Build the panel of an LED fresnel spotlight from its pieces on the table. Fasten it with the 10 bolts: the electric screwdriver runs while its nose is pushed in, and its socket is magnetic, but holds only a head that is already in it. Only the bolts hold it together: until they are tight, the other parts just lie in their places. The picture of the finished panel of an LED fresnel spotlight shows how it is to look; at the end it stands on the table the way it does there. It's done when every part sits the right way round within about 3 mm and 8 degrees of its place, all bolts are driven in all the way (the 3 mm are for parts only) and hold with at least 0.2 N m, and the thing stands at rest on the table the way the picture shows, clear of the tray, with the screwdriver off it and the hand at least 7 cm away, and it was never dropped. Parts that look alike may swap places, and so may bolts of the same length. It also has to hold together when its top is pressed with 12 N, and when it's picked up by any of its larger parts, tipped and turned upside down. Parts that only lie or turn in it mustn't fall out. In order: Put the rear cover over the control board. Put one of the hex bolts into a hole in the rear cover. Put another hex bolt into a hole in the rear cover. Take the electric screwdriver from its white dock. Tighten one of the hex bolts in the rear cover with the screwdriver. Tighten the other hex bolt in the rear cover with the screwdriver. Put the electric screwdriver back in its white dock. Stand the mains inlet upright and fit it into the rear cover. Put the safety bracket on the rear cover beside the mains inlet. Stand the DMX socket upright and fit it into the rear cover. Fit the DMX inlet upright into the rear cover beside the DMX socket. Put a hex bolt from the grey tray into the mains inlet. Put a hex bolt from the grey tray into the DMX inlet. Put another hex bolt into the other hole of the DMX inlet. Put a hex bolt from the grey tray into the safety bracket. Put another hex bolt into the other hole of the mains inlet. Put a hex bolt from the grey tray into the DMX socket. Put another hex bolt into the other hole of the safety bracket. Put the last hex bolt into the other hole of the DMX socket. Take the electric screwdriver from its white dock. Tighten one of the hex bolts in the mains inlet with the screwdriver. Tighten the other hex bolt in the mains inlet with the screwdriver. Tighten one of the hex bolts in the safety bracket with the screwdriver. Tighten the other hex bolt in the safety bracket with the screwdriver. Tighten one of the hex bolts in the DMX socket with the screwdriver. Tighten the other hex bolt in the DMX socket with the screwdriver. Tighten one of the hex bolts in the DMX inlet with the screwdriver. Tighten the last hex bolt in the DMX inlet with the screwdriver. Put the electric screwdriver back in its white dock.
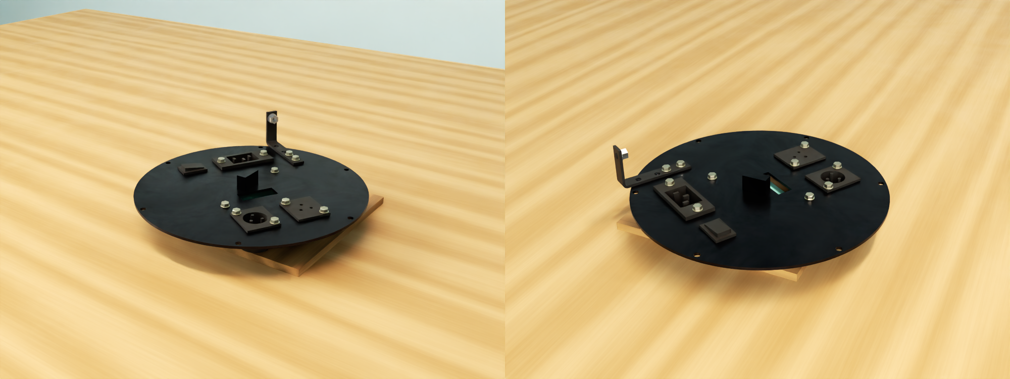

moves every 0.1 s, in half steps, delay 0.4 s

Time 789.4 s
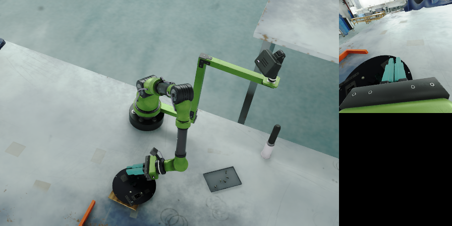C548 R493893512406534503503500600006e542803544

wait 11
R500500500500500500515
R500500500500500500506
hold
hold
hold
hold
hold
hold
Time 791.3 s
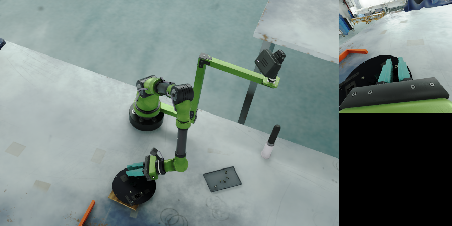C548 R493893512406534503503500600017e542804544

hold
hold
hold
hold
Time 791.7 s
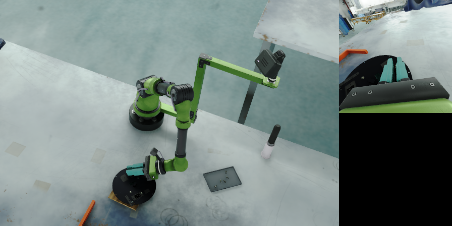C548 R493893512406534503503500600012e542804544

hold
hold
hold
hold
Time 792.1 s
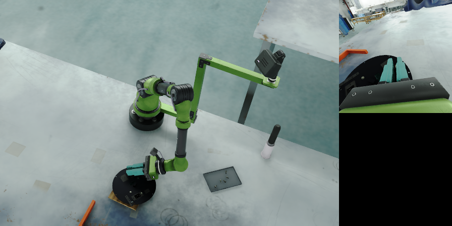C548 R493893512406534503503500600012e542804544

hold
hold
hold
hold
hold
